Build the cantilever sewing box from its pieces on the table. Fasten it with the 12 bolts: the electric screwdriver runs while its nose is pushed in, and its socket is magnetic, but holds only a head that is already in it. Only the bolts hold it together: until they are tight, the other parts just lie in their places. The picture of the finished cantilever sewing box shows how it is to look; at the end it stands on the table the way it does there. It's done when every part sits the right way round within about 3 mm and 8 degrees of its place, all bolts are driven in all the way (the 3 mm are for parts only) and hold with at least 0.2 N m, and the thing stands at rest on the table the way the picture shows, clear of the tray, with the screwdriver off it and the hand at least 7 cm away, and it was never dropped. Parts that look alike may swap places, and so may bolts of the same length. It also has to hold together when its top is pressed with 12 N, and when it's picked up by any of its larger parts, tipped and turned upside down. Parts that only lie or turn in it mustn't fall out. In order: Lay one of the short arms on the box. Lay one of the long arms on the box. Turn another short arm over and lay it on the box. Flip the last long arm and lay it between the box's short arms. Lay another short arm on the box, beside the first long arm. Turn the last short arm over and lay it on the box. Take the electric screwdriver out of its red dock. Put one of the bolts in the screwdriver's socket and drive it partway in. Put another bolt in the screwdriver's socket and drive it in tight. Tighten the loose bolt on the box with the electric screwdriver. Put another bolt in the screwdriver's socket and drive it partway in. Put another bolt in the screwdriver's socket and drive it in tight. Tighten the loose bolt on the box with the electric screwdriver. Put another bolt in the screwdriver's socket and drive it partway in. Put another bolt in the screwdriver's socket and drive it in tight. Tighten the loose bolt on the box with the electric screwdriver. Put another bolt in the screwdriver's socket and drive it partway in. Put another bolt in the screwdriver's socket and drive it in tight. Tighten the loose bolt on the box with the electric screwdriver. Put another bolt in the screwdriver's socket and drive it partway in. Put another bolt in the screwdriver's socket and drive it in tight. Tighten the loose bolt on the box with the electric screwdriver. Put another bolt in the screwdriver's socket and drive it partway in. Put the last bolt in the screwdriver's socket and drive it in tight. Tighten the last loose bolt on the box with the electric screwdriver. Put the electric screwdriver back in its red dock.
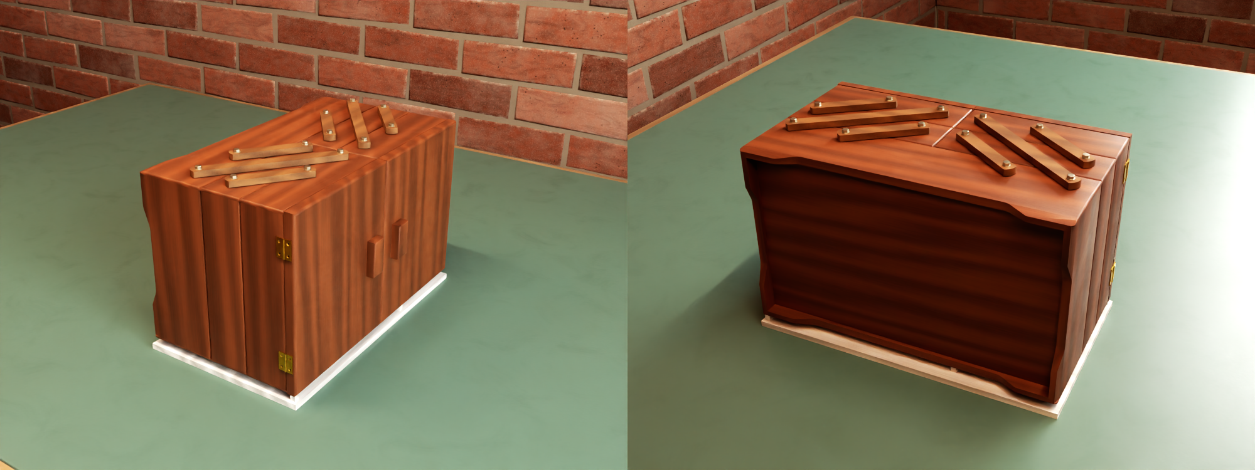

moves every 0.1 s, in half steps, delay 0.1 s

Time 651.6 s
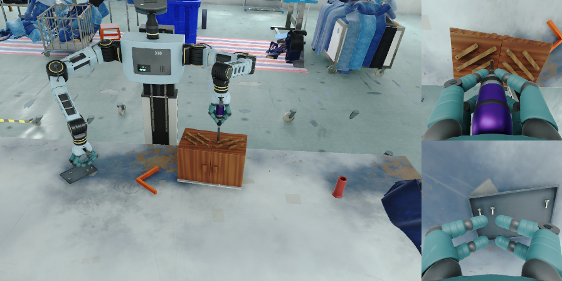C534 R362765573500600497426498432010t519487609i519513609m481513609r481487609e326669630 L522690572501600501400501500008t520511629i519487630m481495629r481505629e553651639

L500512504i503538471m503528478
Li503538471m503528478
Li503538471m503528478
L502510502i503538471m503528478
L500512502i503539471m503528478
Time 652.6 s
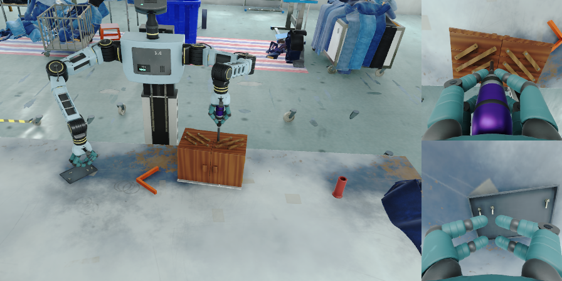C534 R362765573500600497426498432010t519487609i519513609m481513609r481487609e326669630 L521691572501600501400501500008t520511629i519487630m481494629r481505629e553651639

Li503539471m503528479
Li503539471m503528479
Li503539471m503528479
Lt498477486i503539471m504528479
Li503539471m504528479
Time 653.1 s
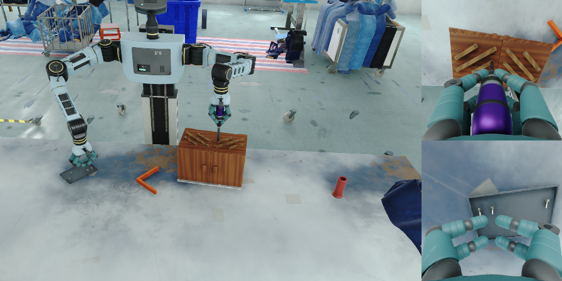C534 R362765573500600497426498432010t519487609i519513609m481513609r481487609e326669630 L522691572501600501400501500008t520511629i519487630m481494629r481505629e553651639

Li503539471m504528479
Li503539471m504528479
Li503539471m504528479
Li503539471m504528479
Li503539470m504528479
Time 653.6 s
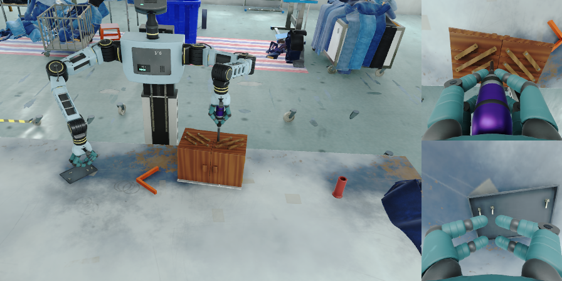C534 R362765573500600497426498432010t519487609i519513609m481513609r481487609e326669630 L522691572501600501400501500008t519512629i519487630m481494629r481505629e553651639

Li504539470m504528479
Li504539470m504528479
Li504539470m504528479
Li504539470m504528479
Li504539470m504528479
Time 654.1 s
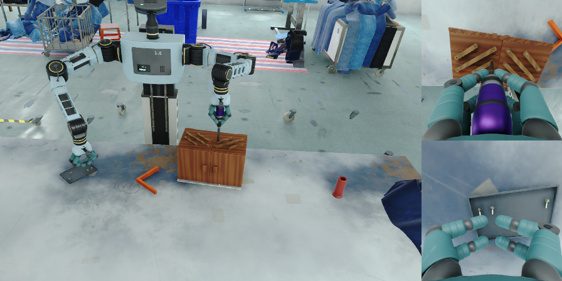C534 R362765573500600497426498432010t519487609i519513609m481513609r481487609e326669630 L522691572501600501400501500008t519512629i519488630m481494629r481505629e553651639

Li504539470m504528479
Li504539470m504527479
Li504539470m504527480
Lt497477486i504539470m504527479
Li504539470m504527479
